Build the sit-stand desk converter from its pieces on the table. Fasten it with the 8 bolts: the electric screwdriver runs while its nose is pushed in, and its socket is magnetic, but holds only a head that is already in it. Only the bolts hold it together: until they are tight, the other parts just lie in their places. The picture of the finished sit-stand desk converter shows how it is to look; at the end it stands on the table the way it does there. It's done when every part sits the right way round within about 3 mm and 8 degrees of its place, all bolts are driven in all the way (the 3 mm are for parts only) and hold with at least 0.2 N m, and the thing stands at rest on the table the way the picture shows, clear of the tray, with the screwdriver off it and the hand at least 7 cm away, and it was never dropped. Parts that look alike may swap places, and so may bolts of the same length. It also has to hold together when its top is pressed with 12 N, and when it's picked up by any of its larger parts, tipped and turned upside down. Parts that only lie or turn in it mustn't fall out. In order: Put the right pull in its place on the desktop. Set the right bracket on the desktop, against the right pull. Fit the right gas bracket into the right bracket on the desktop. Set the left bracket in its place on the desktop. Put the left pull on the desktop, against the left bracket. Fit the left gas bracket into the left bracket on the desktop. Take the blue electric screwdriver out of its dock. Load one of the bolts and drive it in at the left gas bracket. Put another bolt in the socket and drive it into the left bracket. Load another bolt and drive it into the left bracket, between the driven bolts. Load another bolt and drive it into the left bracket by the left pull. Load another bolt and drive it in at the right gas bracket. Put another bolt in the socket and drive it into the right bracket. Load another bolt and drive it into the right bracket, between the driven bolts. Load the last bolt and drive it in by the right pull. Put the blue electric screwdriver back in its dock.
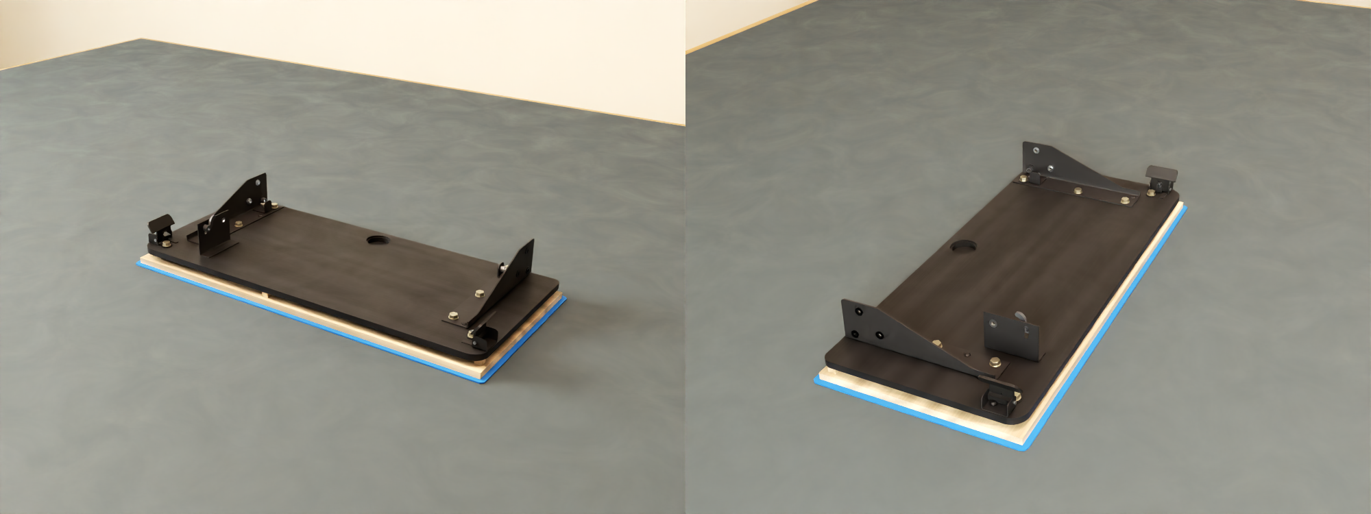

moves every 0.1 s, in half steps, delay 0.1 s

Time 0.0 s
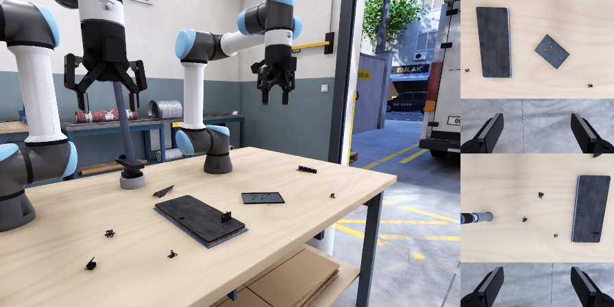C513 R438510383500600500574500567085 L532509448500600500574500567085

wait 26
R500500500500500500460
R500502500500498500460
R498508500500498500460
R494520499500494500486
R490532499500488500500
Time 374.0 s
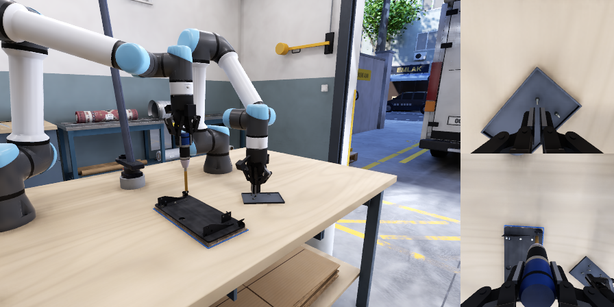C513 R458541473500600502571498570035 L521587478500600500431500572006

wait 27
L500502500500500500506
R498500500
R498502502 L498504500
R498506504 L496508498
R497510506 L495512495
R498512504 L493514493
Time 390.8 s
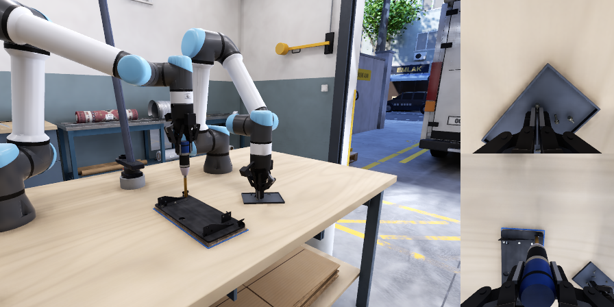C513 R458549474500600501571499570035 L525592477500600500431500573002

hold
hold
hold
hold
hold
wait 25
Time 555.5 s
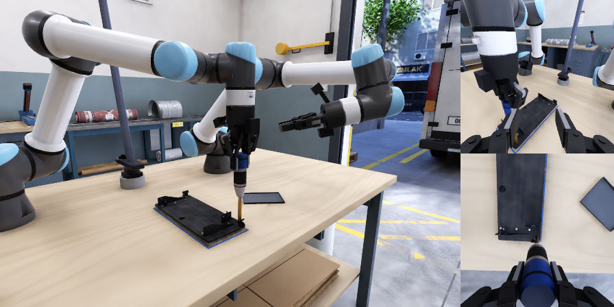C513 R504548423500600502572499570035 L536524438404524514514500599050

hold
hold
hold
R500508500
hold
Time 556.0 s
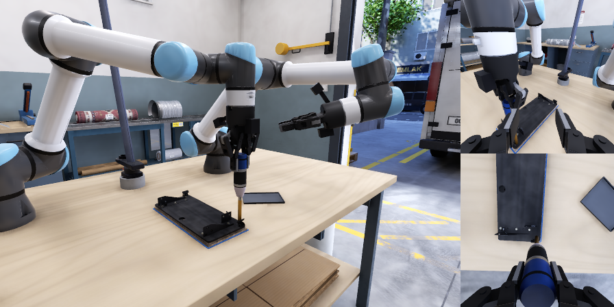C513 R504548423500600502572499570035 L536524438404524514514500599050

hold
hold
hold
R500508500
hold
hold
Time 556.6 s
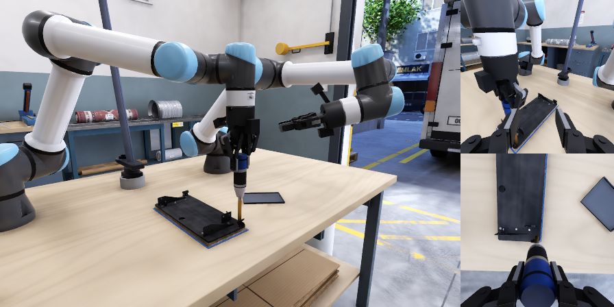C513 R504549423500600502572499570035 L536524438404524514514500599050

hold
hold
hold
hold
hold
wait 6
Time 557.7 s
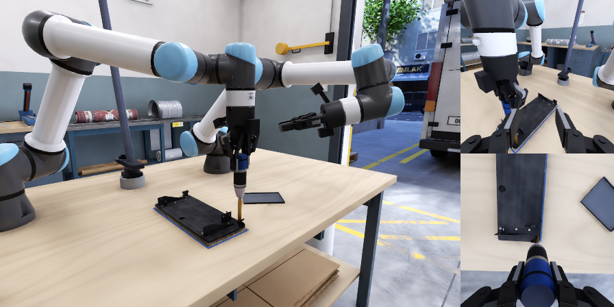C513 R504549423500600502572499570035 L536524438404524514514500599050

hold
hold
hold
hold
hold
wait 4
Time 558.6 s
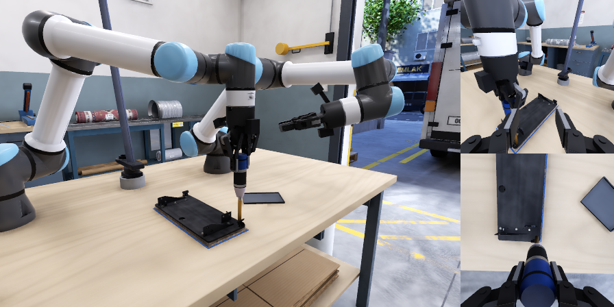C513 R504549423500600502572499570035 L536524438404524514514500599050

hold
hold
hold
hold
hold
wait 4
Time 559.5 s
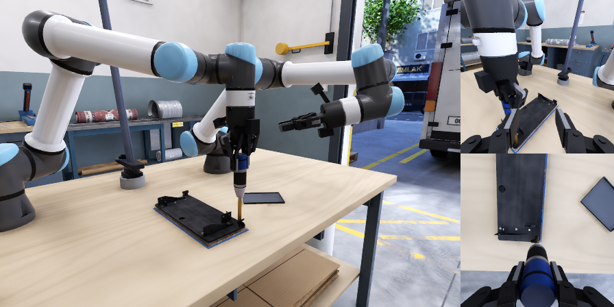C513 R504549423500600502572499570035 L536524438404524514514500599050

R498506500
R498502500
R498496498
R500488498
R496474498
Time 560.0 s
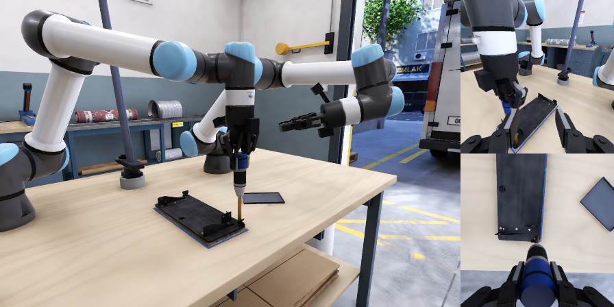C513 R504548423501600502572498570035 L536524438404524514514500599050

R492454497
R483442492
R474442485
R456448477
R443462471
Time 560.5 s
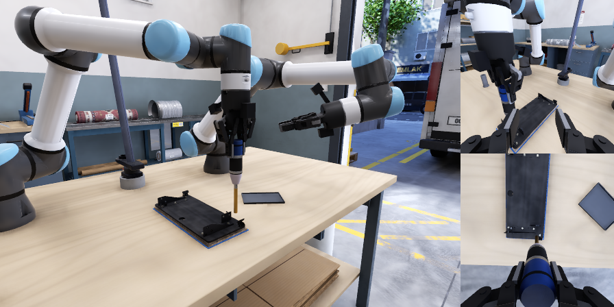C513 R501537421501600502572498570035 L536524438404524514514500599050

R438480466
R436498462
R442518465
R451532470
R466540478
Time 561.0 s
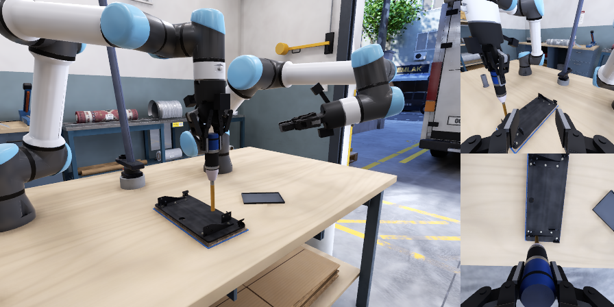C513 R484534412501600502572498570035 L536524438404524514514500599050

R478538485
R489532493
R494524497
R500518500
R502512500
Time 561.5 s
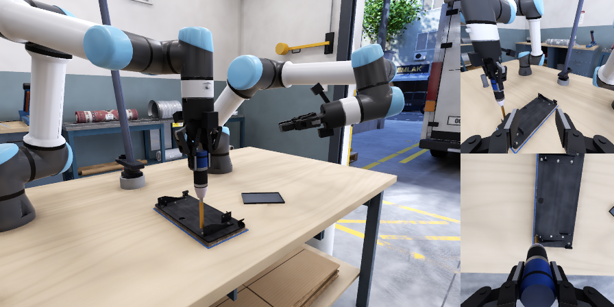C513 R479544409500600502572499570035 L536524438404524514514500599050

R502506502
R500502502
hold
hold
hold
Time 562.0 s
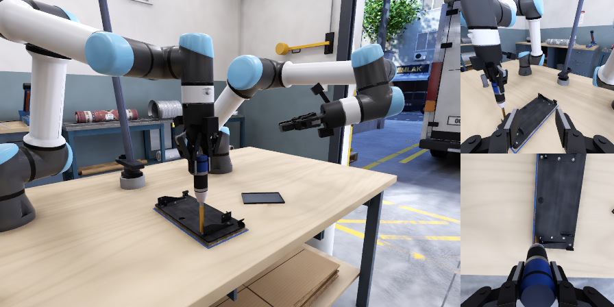C513 R479546409500600502572499570035 L536524438404524514514500599050

hold
hold
hold
hold
R502498500
hold
R502498502
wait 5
R500500498
R500504498
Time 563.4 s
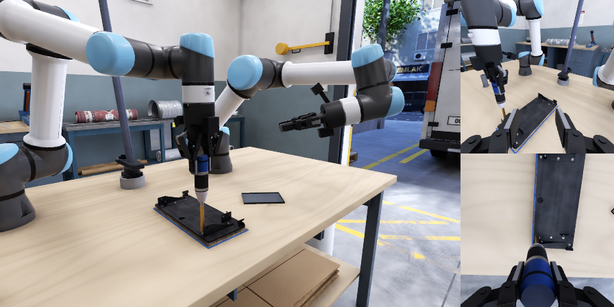C513 R479546409500600502572499570035 L536524438404524514514500599050

R500508500
R500508502
R500508502
R500508500
hold
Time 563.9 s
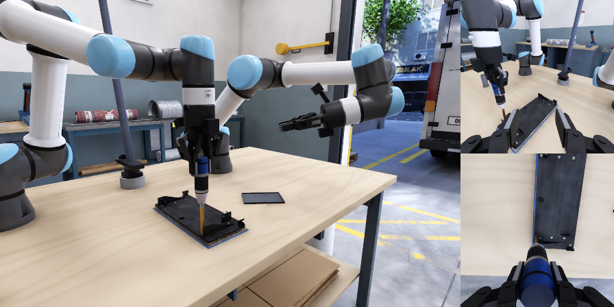C513 R479547409500600501572499570035 L536524438404524514514500599050

R500508500
hold
hold
hold
hold
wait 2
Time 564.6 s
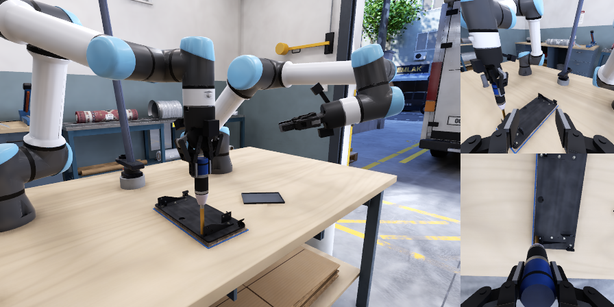C513 R479548409500600502572499570035 L536524438404524514514500599050

hold
R500506500
hold
R500508500
hold
hold
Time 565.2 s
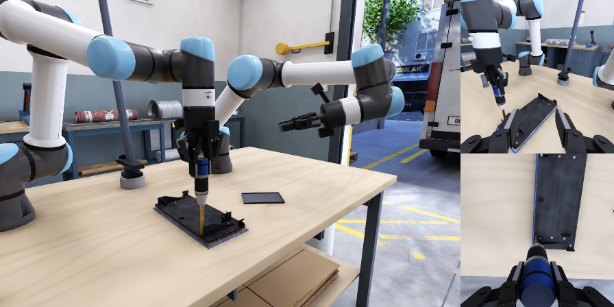C513 R479548409500600502572499570035 L536524438404524514514500599050

hold
hold
R500508500
hold
hold
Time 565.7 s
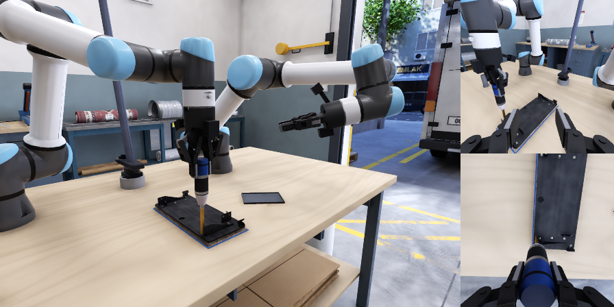C513 R479548409500600502572499570035 L536524438404524514514500599050

hold
hold
hold
hold
R500506500
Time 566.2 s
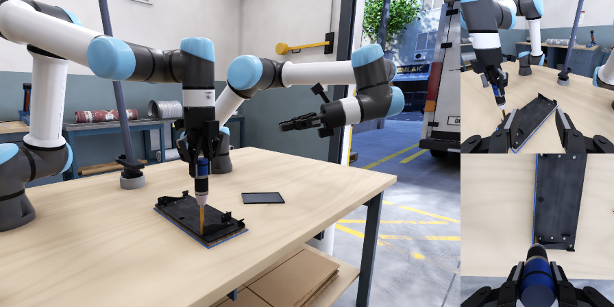C513 R479548409500600502572499570035 L536524438404524514514500599050

R500502500
R500494502
R498484504
R493474507
R488460515
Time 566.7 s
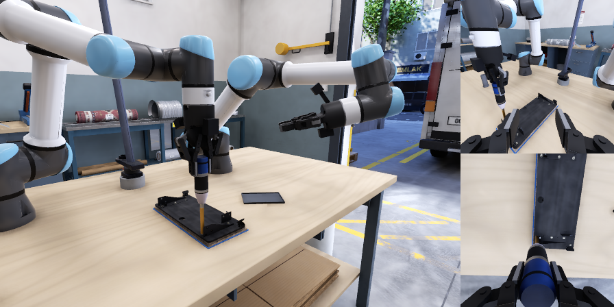C513 R479546409500600501572499570035 L536524438404524514514500599050

R479464528
R467470544
R449478560
R435484573
R431488574
